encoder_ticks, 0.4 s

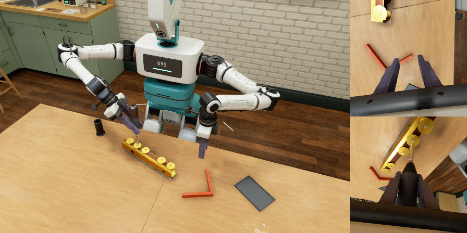R joints 104 38 -103 103 -52 55 131, 423 -5 181, -12 61 -79, -98 -20 0, 37. L joints 80 62 -69 111 -90 103 -41, 421 300 144, 0 0 -100, -100 0 0, 45. Torso joints 291. Base. Camera 1102 401 895, -73 -25 -64, -34 94 2
3236,2483,874,3217,1454,2675,3538,37,2959,2749,1265,3312,1021,3223,1578,45,291,0,0,2048

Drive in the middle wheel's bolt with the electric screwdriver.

3244,2418,881,3193,1454,2658,3579,27,2959,2749,1264,3313,1020,3223,1579,45,291,0,0,2048
